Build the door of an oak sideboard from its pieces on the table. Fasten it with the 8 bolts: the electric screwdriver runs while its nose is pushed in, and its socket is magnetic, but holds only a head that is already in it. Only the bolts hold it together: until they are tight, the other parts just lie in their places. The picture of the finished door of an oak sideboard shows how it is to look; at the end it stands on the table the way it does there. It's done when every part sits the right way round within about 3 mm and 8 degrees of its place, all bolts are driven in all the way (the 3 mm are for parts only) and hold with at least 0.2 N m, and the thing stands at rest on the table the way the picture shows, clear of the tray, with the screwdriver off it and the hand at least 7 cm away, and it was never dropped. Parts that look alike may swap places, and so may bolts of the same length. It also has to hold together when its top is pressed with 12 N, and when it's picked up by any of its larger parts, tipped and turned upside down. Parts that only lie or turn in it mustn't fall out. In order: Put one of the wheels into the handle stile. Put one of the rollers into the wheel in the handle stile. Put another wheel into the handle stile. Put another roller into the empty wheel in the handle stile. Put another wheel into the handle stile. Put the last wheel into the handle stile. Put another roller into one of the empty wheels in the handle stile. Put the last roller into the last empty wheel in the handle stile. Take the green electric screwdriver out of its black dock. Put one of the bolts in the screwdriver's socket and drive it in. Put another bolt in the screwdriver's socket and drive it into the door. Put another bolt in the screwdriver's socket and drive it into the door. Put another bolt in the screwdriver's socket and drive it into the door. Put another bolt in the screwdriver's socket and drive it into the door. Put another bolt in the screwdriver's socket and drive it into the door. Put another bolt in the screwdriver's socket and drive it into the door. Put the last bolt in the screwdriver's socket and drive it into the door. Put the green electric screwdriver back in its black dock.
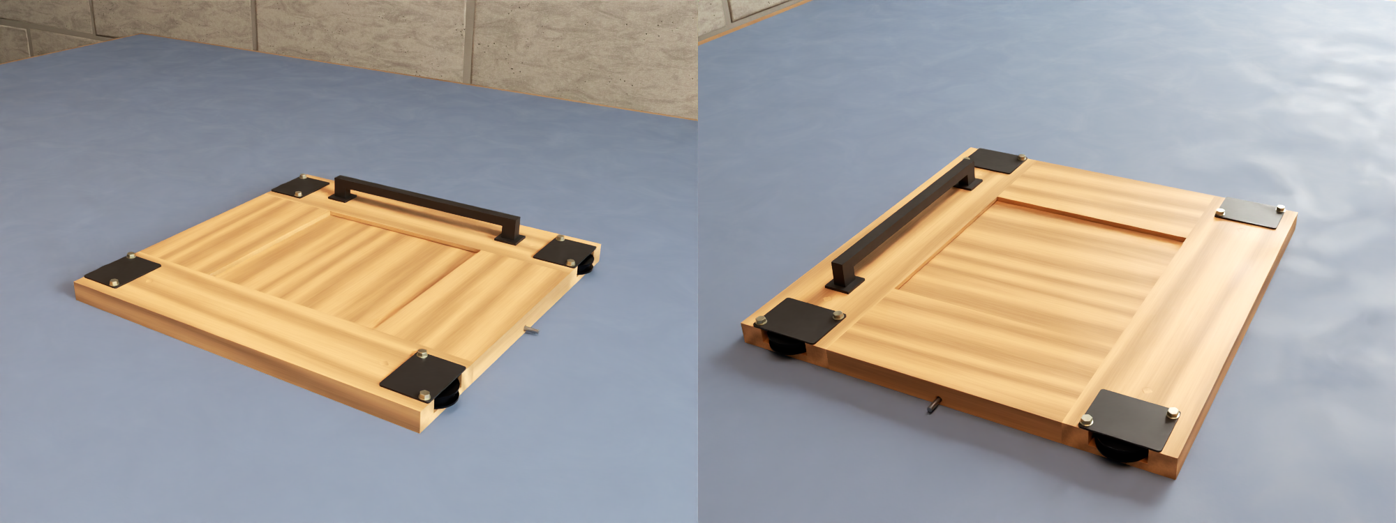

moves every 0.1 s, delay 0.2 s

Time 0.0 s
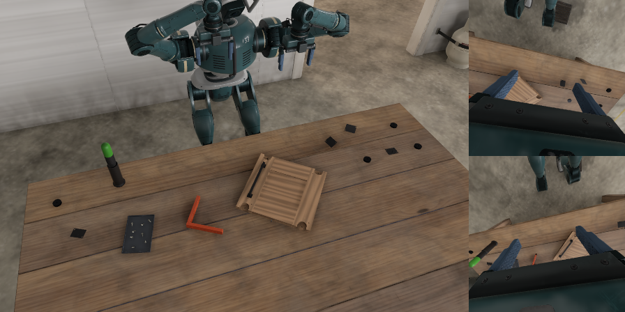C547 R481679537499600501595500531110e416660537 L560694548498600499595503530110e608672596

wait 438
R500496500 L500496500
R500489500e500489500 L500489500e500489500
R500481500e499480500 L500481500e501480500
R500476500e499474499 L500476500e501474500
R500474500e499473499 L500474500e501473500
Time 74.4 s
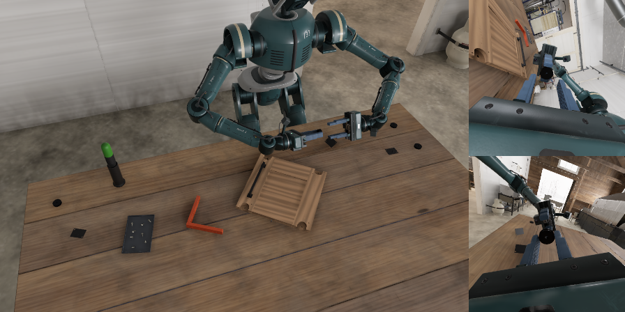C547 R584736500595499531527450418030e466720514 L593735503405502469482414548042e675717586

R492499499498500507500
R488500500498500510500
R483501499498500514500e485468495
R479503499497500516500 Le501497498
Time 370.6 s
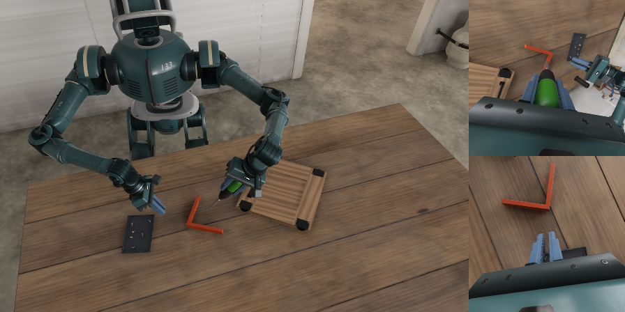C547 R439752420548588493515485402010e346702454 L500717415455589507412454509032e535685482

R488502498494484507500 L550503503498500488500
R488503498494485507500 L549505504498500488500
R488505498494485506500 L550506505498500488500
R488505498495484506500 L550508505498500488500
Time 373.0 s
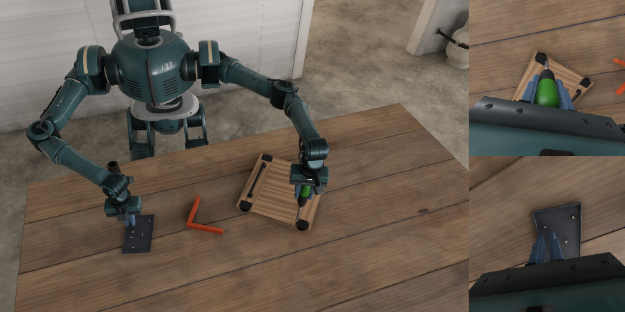C547 R409765413500600501599500513010e348696452 L558730419502600500401502510032e543683491

R500500500500500500500
hold
hold
hold
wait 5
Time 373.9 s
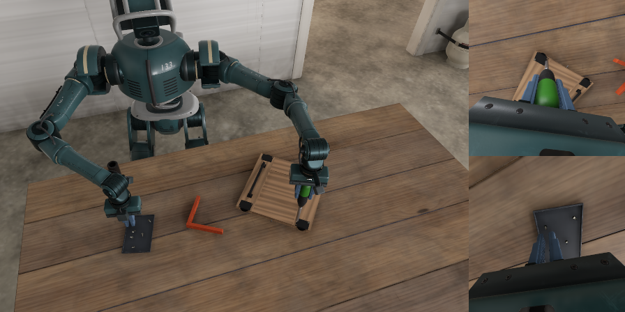C547 R409765413500600501599500514010e348696452 L558730419502600500401502510032e543683491

hold
hold
hold
hold
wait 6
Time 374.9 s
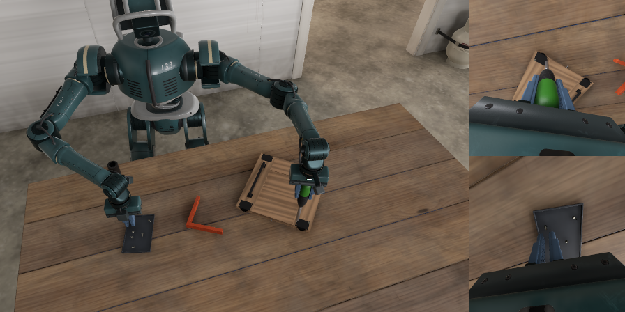C547 R409765413500600501599500514010e348696452 L558730419502600500401502510032e543683491

hold
hold
hold
hold
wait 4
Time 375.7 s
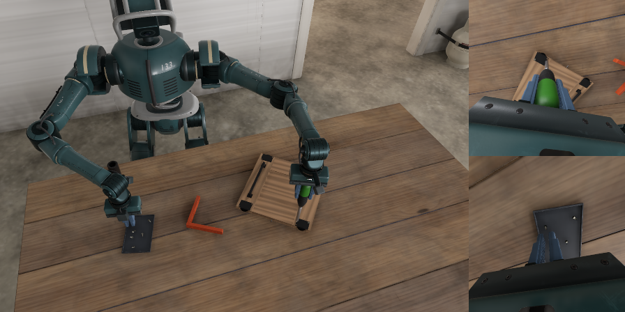C547 R409765413500600501599500514010e348696452 L558730419502600500401502510032e543683491

hold
hold
hold
hold
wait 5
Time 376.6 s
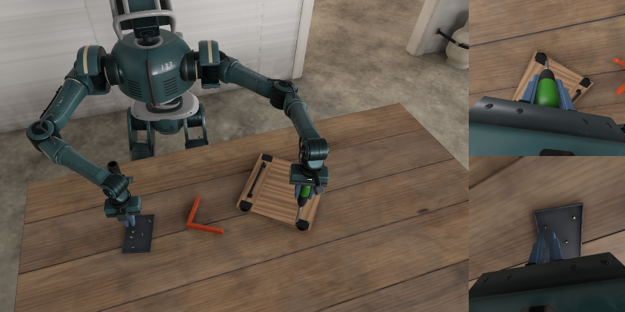C547 R409765413500600501599500514010e348696452 L558730419502600500401502510032e543683491

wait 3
R500503501 L500500499
R501507501 L500502498
R501510501500499500500 L499503496
R501510501 L499503496
R501509501 L499503498
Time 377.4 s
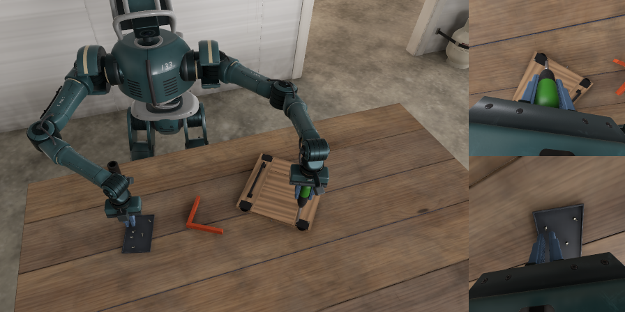C547 R409766413500600501599500514010e348697452 L558730419502600500401502510032e543683491

R500506500 L499502500
R500503500 L500502500
R500502500 L500502500
R500502500 L500502499
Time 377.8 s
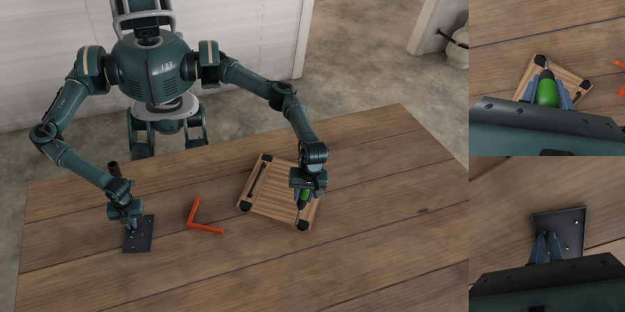C547 R410770413500600501599500515010e349699452 L557732418502600500401502510032e542683490

R499502500 L499501499
L499501500
hold
hold
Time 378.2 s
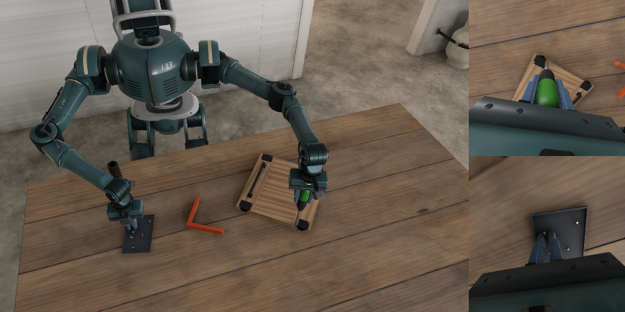C547 R410771413500600501599500515010e349699452 L557733417502600500401502510032e541684489

R499501500500500500490
hold
hold
hold
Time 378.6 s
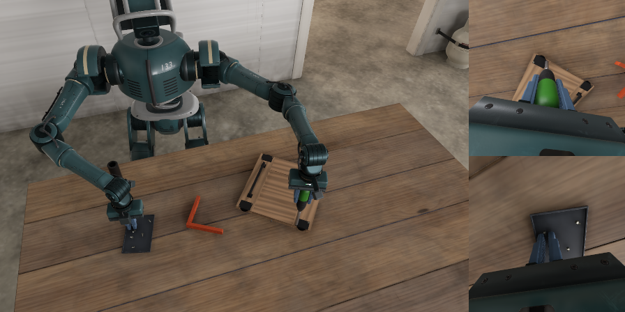C547 R409771413500600501599500515003e349699452 L557733417502600500401502510032e542684489

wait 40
L500500500
hold
L501500500
L503500499
L503500499
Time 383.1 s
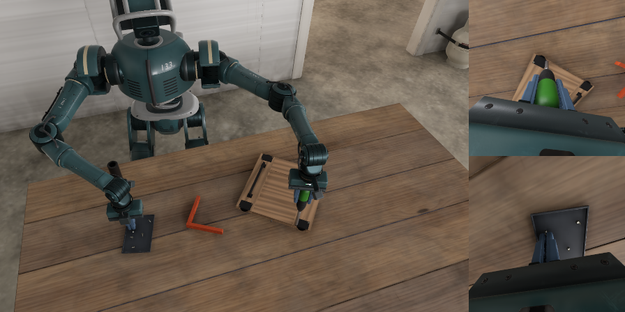C547 R409771413500600501599500515002e349699452 L557734417502600500401502510032e542684489

R500498501 L502500499
R501494501500501500500 L501501500
R503488500501503499500 L499503501
R506485500502505497500 L498505501
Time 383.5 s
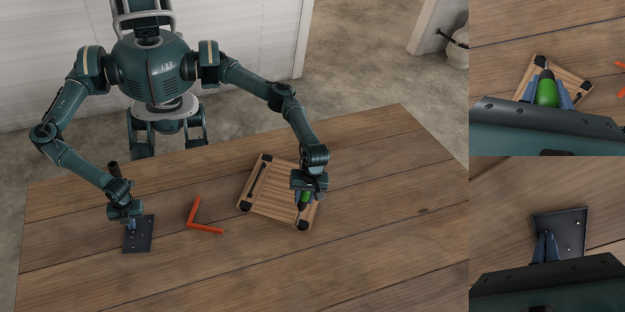C547 R409770413500600501599500515002e349699452 L558734417501600501401501510032e541684489

R510484499502509495500 L499507500
R515484499503512494500 L500507500
R519486500504514493500 L500507500
R522489500505515493500
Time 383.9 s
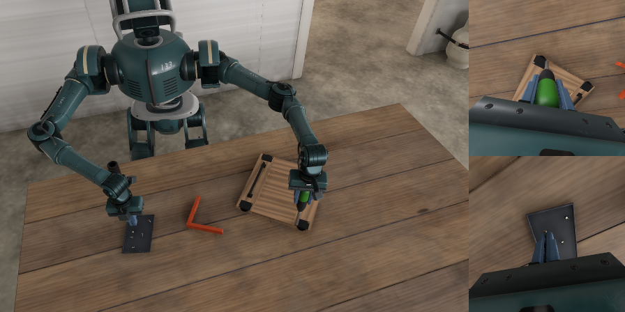C547 R413764414505600503600494504002e349697452 L558734417502600500401502510032e542685489

R522492500506516493500 L500506500
R523493500506516492500
R524493499506515492500 L500506500
R525493499507515493500
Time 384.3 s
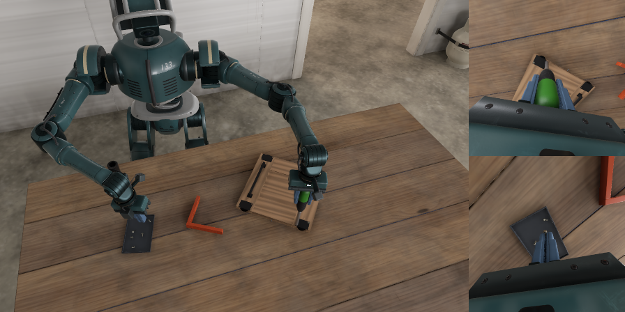C547 R422759414517598509597485480002e352697451 L558735417502600500401502510032e542685489

R525494499507515493500 L500506500
R525495500508515493500
R524495500508515493500
R524496500509515494500 L500507500
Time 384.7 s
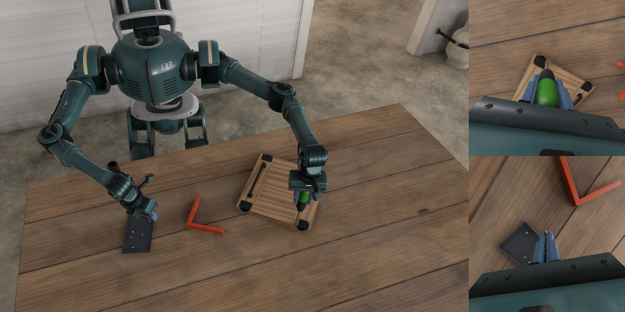C547 R433756414531594513587478457002e357699451 L558735417502600500401502510032e542685489

R525496499509514494500
R526496498510514494500
R526496499510514494500
R526497501511514495500
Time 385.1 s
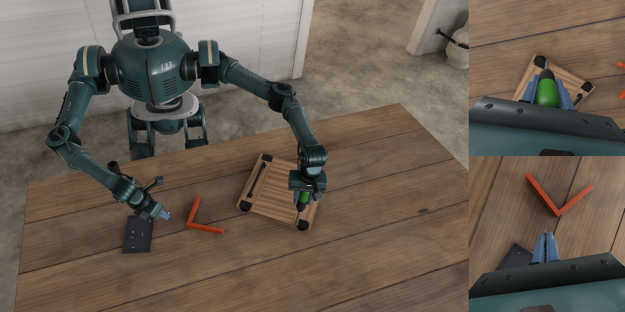C547 R444754415543589518573478435002e362701451 L558735417502600500401502510032e542685489

R525499500511514495500
R524501499511513495500 L500506499
R524503499512512495500 L500507499
R523504499512512495500
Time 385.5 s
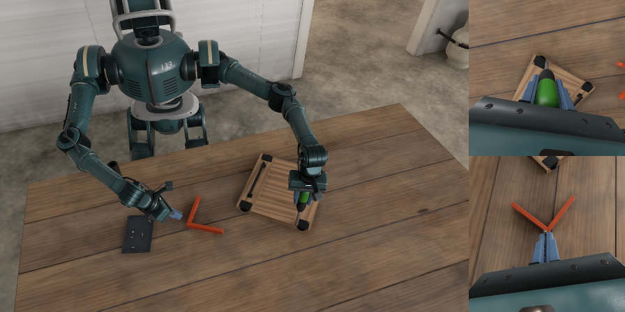C547 R455753415554581522556485418002e370704451 L558735417502600500401502510032e542685489

R519506500510511496500
R515506500508508496500 L500507500
R510505499506505497500 L500508500
R506504499503504499500
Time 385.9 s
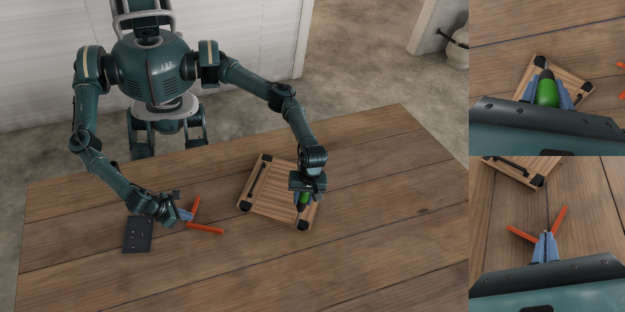C547 R464755415563573525540497409002e377707453 L558735417502600500401502510032e541685489

R503502500501502500500
hold
hold
hold
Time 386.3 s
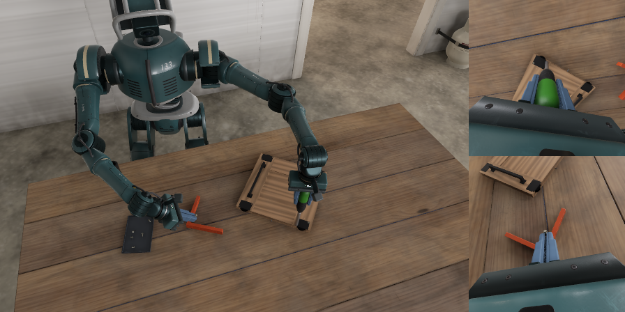C547 R466756415566571525536500407002e380708454 L558735417502600500401502510032e541685489

hold
hold
hold
hold
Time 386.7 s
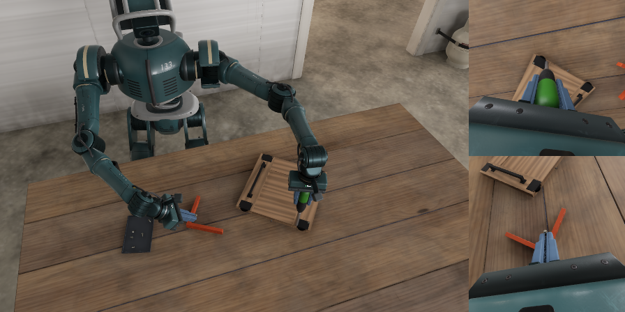C547 R466756415566571525536500407002e380708454 L558735417502600500401502510032e541685489

hold
L500506500
L500503499500499500500
L500500499500498500500
L500499499500498500500
L500499500500498500500
L500499500
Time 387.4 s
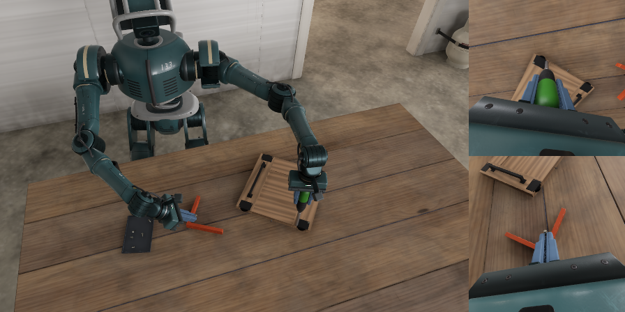C547 R466756415566571525536500407002e380708454 L557735417503600500400503508032e541685489

L500497500
L499494500
L499492500
L499490501500501500500
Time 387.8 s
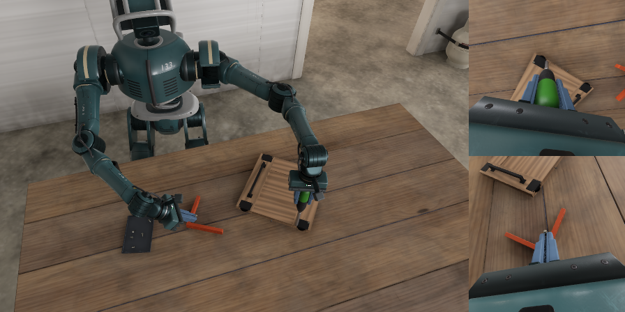C547 R467756415566571525536500407002e380708454 L558734417502600500400502507032e541685489

R500500500 L500492502500502500500
L500495504500503500500
L500497504
L500498502500501500500
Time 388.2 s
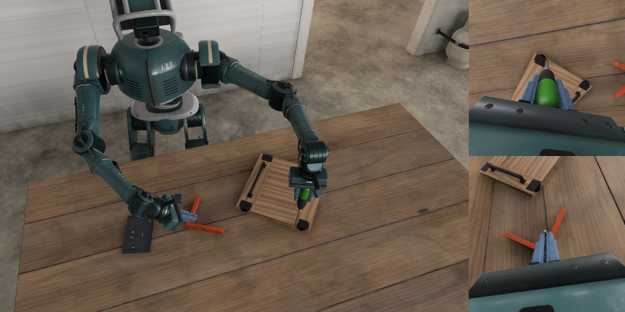C547 R467756415566571525536500407002e380708454 L557731418503600500400503509032e542683490

hold
hold
L500499501
hold
hold
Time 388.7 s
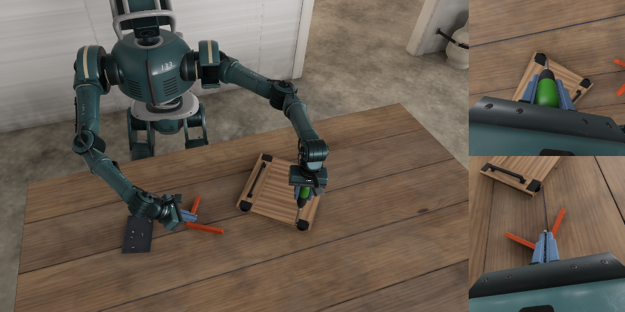C547 R467756415566571525536500407002e380708454 L557731419503600500401503510032e543683491

hold
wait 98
L499497500
L497494500499502501500
L492489501499503503500
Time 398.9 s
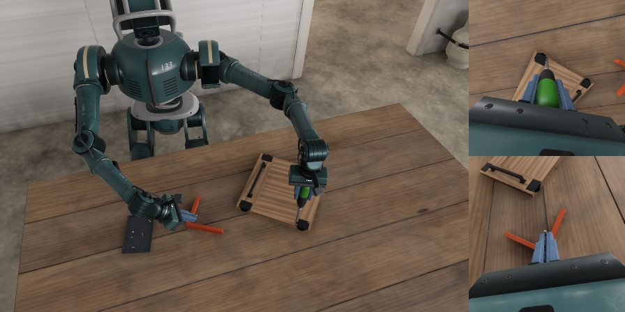C547 R467756415566571525536500407002e380708454 L557731419503600500401503510032e543683491

L484484504498505505500
L474481504497507507500
L465480504496509508500
L457482504495510509500
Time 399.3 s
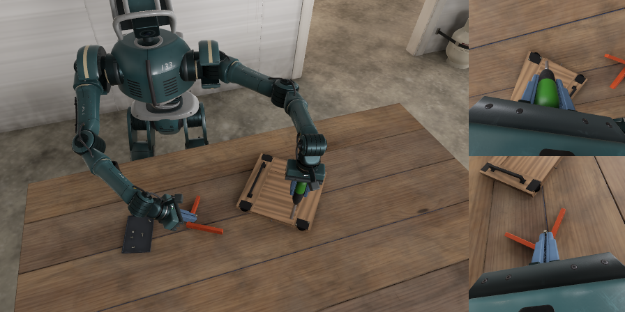C547 R467756415566571525536500407002e380708454 L552726420497600498401498517032e544682492

L454485506494510510500
L452488507494510510500e507501511
L451489507494510510500
L451492506494511510500
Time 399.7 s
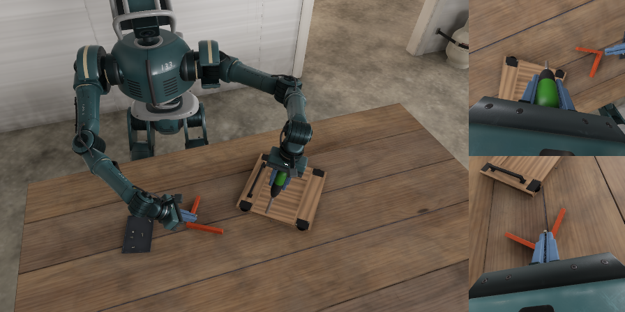C547 R467756415566571525536500407002e380708454 L534719422483598491406487532032e547682497

L450499505493510510500
L450503504492509509500
L450506504492509509500
L454508503493509509500
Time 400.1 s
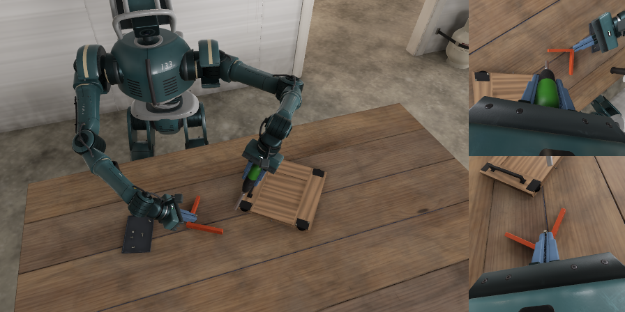C547 R467756415566571525536500407002e380708454 L512717424468593485415478547032e549684500

L461510502494508507500
L470510501495506505500
L482508501496504504500
L491506500
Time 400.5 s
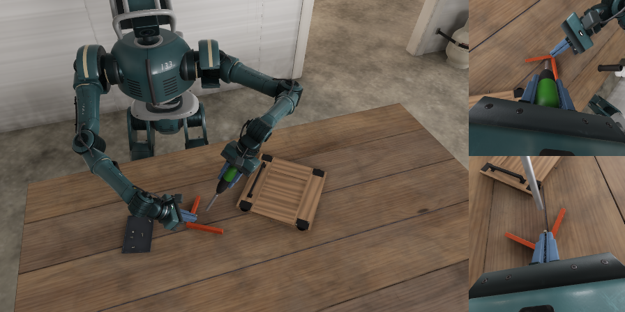C547 R467756415566571525536500407002e380708454 L493721425456588480424475560032e549689501

hold
L499500500499500501500
hold
hold
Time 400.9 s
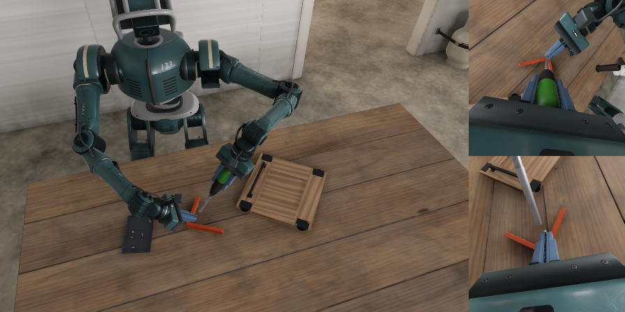C547 R467756415566571525536500407002e380708454 L489724425453586479426475563032e549691501

hold
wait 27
L500500498
L498501497e499497496
Re500499499 L496501496
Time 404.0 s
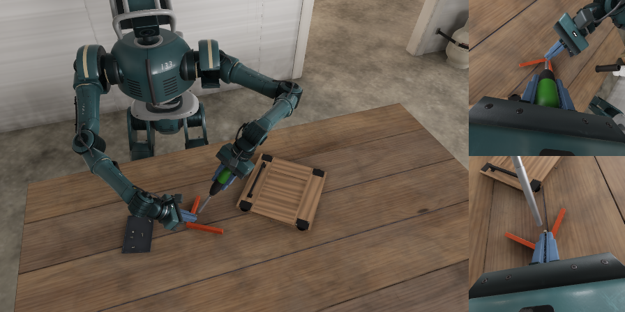C547 R467756415566571525536500407002e380708454 L489724425452585479426475563032e549691501

L496500496e497500495
R500498500 L496500497
L498503498
L499501499500500500500
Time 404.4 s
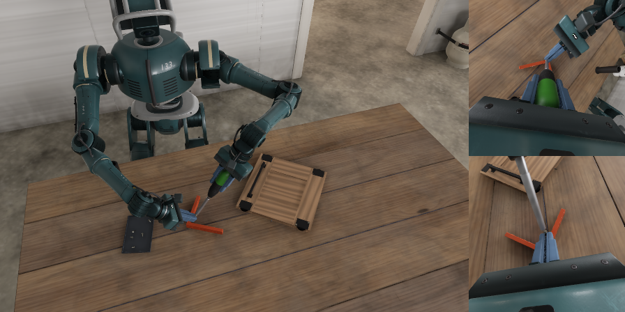C547 R467756415566571525536500407002e380708454 L488724423452585479427475563032e548690499

L498502500
L498502499
L499502498
L499501499
